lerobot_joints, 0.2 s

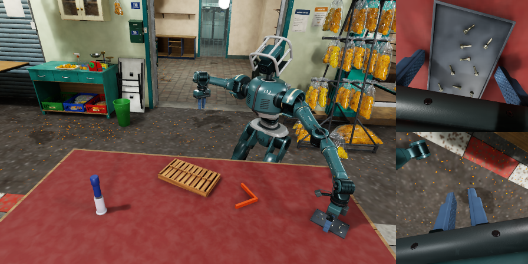R joints 101 58 -80 113 -77 105 -25, 400 -250 1035, 0 0 -100, 99 -13 0, 20. L joints 69 56 -90 14 -75 74 -127, 425 688 772, 0 0 -100, -99 -11 0, 110. Torso joints 349. Base. Camera 1412 844 1625, -59 -66 -47, -75 66 3
{"right_j1.pos": 100.6, "right_j2.pos": 58.1, "right_j3.pos": -80.0, "right_j4.pos": 113.1, "right_j5.pos": -77.1, "right_j6.pos": 105.0, "right_j7.pos": -25.3, "right_grip.pos": 18, "left_j1.pos": 69.1, "left_j2.pos": 55.8, "left_j3.pos": -90.5, "left_j4.pos": 14.3, "left_j5.pos": -75.2, "left_j6.pos": 74.2, "left_j7.pos": -127.3, "left_grip.pos": 100, "t1.pos": 349.3, "forward.pos": 0.0, "left.pos": 0.0, "turn_left.pos": 0.0}

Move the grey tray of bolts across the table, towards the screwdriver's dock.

{"right_j1.pos": 100.5, "right_j2.pos": 58.1, "right_j3.pos": -80.0, "right_j4.pos": 113.1, "right_j5.pos": -77.1, "right_j6.pos": 105.0, "right_j7.pos": -25.3, "right_grip.pos": 18, "left_j1.pos": 68.8, "left_j2.pos": 55.1, "left_j3.pos": -88.7, "left_j4.pos": 13.0, "left_j5.pos": -76.8, "left_j6.pos": 74.7, "left_j7.pos": -128.0, "left_grip.pos": 100, "t1.pos": 349.5, "forward.pos": 0.0, "left.pos": 0.0, "turn_left.pos": 0.0}
